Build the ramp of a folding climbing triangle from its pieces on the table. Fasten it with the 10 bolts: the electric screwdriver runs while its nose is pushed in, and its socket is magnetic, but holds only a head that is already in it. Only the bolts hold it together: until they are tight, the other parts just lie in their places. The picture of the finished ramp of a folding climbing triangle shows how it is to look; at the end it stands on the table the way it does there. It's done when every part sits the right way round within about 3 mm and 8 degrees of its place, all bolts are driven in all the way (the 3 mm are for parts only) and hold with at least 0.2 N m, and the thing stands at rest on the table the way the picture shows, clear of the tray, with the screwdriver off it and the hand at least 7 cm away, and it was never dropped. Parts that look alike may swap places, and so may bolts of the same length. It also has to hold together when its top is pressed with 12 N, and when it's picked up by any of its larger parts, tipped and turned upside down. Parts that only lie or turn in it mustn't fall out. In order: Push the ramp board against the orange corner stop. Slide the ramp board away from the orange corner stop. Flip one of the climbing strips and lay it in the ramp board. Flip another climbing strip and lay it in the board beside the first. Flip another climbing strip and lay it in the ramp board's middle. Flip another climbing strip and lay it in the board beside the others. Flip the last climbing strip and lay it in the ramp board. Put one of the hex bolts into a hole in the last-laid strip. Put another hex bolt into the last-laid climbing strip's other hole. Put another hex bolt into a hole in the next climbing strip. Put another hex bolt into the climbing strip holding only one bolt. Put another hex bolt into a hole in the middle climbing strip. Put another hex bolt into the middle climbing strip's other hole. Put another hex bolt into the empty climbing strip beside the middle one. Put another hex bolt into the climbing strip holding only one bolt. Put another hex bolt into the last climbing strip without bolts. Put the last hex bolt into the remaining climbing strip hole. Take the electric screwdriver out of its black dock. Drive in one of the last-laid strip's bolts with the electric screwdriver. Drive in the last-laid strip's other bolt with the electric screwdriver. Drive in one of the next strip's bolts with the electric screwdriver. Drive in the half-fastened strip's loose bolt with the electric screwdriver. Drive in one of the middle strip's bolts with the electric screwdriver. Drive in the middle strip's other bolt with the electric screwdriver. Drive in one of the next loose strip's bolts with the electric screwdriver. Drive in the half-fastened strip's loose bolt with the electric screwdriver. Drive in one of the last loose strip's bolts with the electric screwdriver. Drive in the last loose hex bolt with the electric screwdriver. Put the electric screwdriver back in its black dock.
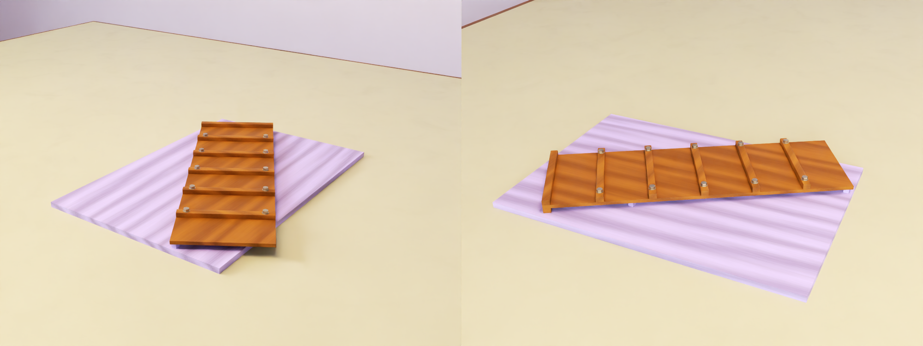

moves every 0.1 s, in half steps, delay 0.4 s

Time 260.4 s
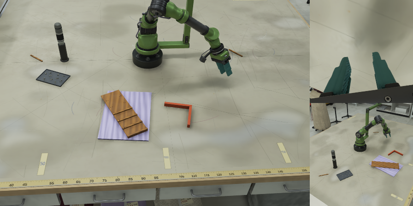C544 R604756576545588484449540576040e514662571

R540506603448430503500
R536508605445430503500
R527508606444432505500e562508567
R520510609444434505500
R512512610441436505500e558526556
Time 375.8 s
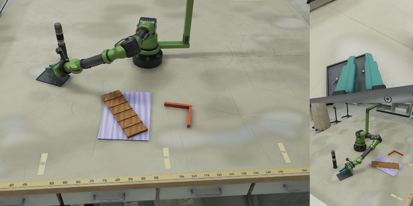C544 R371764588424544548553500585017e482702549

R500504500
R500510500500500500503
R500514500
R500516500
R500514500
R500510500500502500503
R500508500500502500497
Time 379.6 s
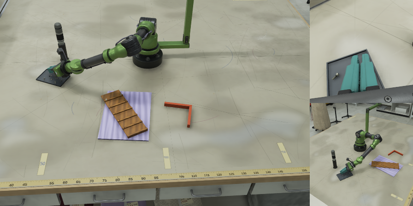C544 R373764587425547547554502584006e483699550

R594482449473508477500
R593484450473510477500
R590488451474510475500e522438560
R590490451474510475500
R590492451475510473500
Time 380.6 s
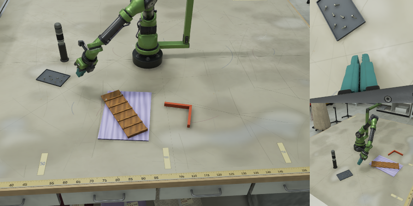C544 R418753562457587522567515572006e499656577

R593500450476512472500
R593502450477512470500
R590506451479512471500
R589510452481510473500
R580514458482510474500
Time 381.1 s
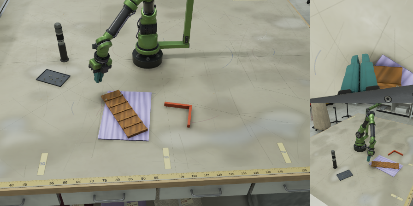C544 R443752549481598504578512562006e500648588

R564516466487508477500
R547518475491506483500
R525516487
R509512494497502498500
R502506497498500499500
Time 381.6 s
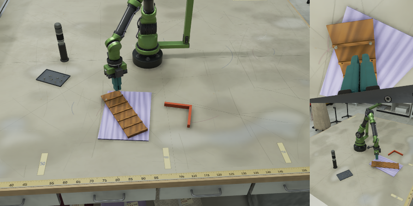C544 R467754536505599486585503552006e500647591

hold
hold
hold
hold
hold
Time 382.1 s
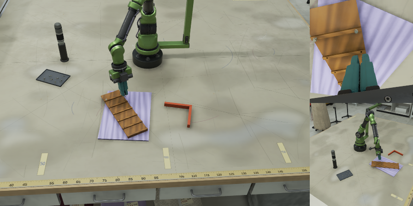C544 R474757532513597481587498549006e499648589

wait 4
R500504503
R500512503
R499522502
R499528502
R500528503
R502524501
R500518500
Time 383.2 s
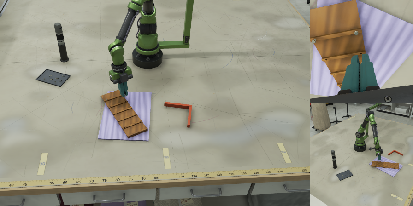C544 R474759532513597481587498549006e499648589

R500512500
R500506500
R500504500
hold
hold
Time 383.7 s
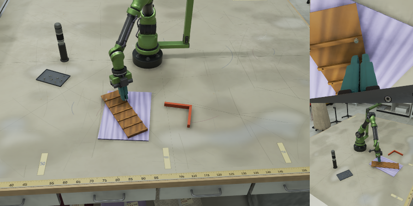C544 R474765533513597481587498549006e498651584

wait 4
R500502500
hold
R499504502
R499506502
R500506500
R500504500500500500505
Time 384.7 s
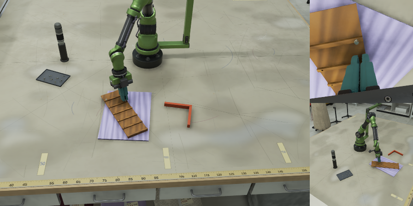C544 R474766533513597481587498549006e497651584

R500502500
R500500500
hold
hold
hold
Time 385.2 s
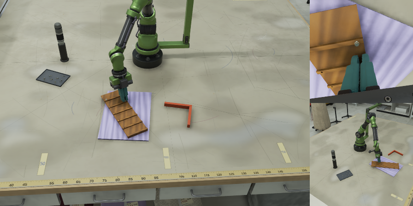C544 R473767533513597481587498549006e497651583

hold
hold
hold
hold
hold
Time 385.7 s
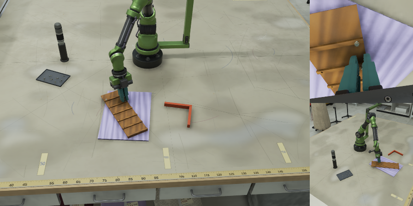C544 R473767533513597481587498549011e497651583

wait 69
R500496500
R500490500
R496480502500506500500
R489472504500516500500
R477468510498532499500
R466468515497548498500e511486528
R455474519495564496500
R449484521492576494500
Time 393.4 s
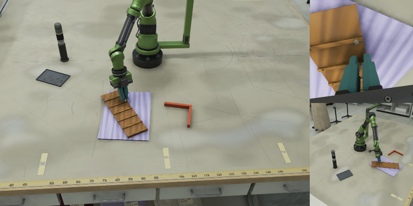C544 R473765533512597481588498548011e498650585

R443490525489580492500
R442492526487580490500
R442494526486580489500
R442494524484580488500
R442496524482580484500
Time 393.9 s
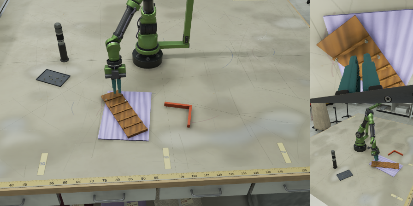C544 R464758537504596473600496501011e499647592

R443498525479578481515e487500500
R443500525476576482500
R445500526475574481500
R443500525473574477500
R443500525469572474500
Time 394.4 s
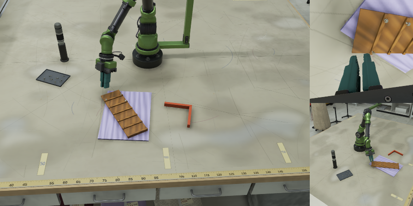C544 R448756544491592462573480434011e496645596

R445502526468570473500
R445502526468570473500
R443504525465568471500
R443506525463566469500
R443506525461564468500
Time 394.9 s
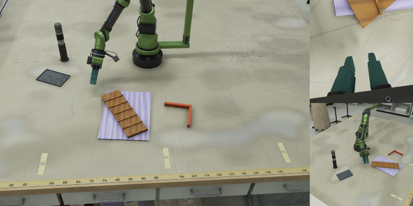C544 R433756551478584451509451413026e491646594

R442508524458562466500
R442510524457560464500
R445510523455558463500
R445510523454556462500
R443512525452556461500
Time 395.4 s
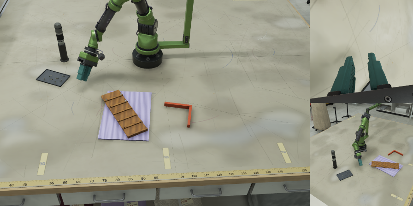C544 R418757558466574442446434448026e482651588

R443514525450552460500
R443516525450548460500
R447516523454542462500
R455514519458536466500e453540502
R467510513469526474500e471536488
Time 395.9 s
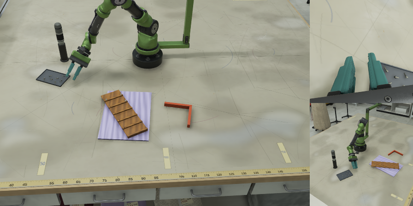C544 R402760564456560434413452514026e465659585

R480508510481516485500
R491504506492508494500
hold
R500498500500500500500
hold
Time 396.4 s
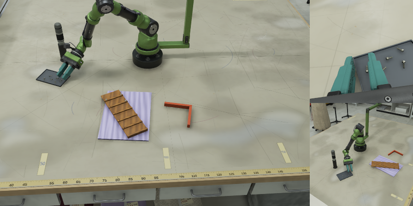C544 R389764570449548429417496556026e451670586

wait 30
R500500500500500500497
hold
hold
hold
R500500500500500500497
hold
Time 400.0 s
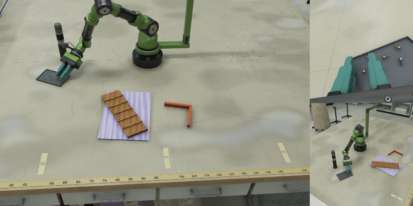C544 R388764570448547429419500559026e450671586

R500500500500500500497
hold
R500500500500500500497
hold
R500500500500500500496
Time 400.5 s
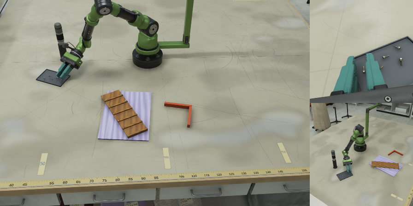C544 R388764570448547429419500559017e450671586

R500502500
R500506500
R500510500500502500500
R502514501
R502516501500502500500
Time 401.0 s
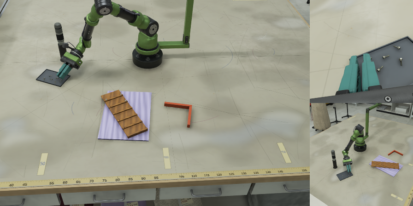C544 R388764570448547429419500559010e450671586

R499514502
R500510500
R500506500
hold
R500502500
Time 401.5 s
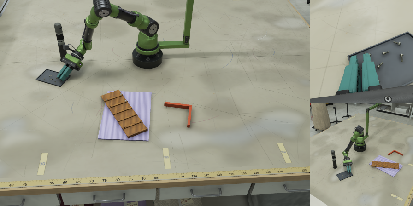C544 R388767571447547429420500560010e449673585

R501502498500500500497
hold
hold
R500502500500500500507
R502502501500500500507
R500502500501500498507
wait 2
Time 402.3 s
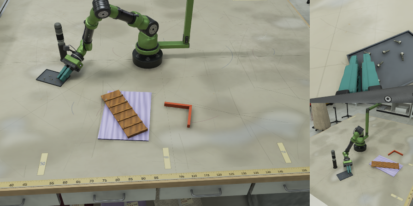C544 R388768570447546429420500560009e448674585

hold
hold
hold
hold
hold
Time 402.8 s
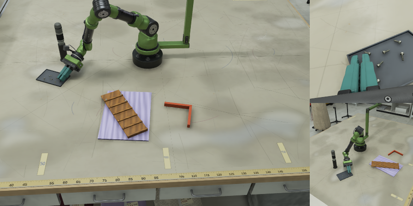C544 R388768571447547429420500560006e448674585

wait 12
R500502500500500500504
R500498500
R500492500
R506480495503498500500
R516470489507496500500
R531464479513490503500
R549462465520484503500
R566464450530478500500
R578466441537472498500
R585472439540468498500
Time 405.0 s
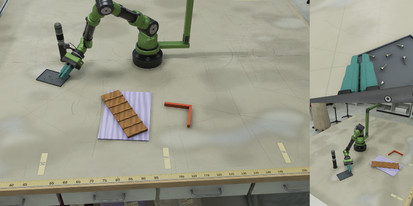C544 R391763569448549430419498558006e452670585

R587478438544466496500
R585484442545466494500
R576486443545468497500e572482505
R575490444546468495500e578504467
R576492443549468495500
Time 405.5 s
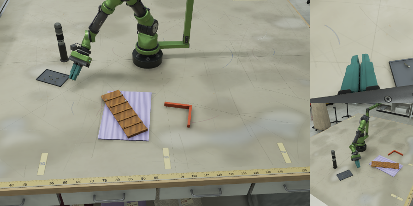C544 R411755554465570438407484534006e475654587

R581496443554468496500
R585500442558464499500e583550427
R586504440560462501500
R586510440558464499500
R577516445552468497500
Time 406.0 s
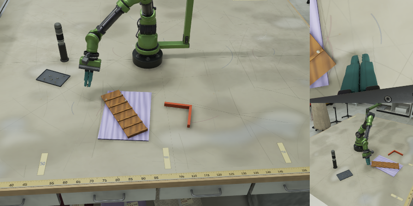C544 R432752539484593467402482496006e496651584

R561520456542474497500
R546522470530480497500
R528520483517488498500
R513514493506494499500
hold
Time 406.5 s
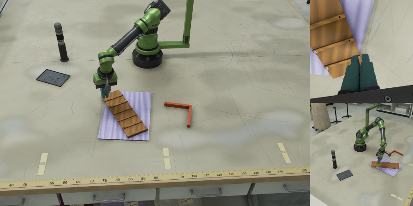C544 R453754523488598513409495459006e512667566

R501502498
hold
hold
hold
hold
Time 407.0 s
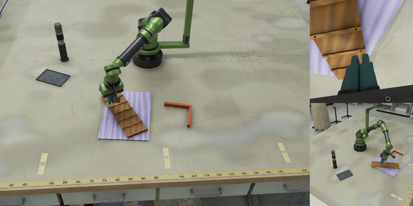C544 R459757520488597523413500451006e514674561

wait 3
R500504500
R501510498
R501518498
R501526498
R501528498
R501526498
R501520498
R500514500
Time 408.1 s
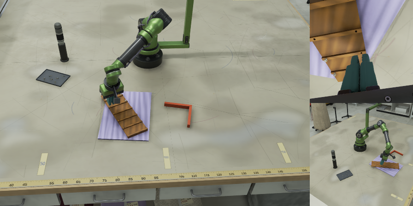C544 R459759519488597523413500451006e514675560

R500506500
R500504500
hold
hold
hold
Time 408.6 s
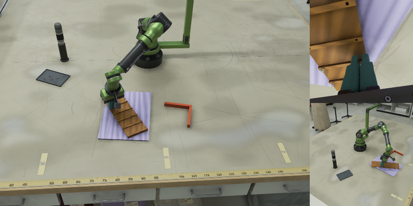C544 R459765519488597523413500451006e514678558

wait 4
R500502500
R500504500
R500506500
R500506500
R500504500500500500514
R500502500500500500505
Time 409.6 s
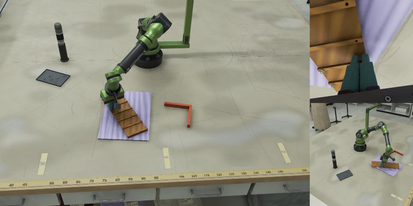C544 R459766519488597523413500451006e514678558

hold
R500500500
R500500500500500500494
hold
hold
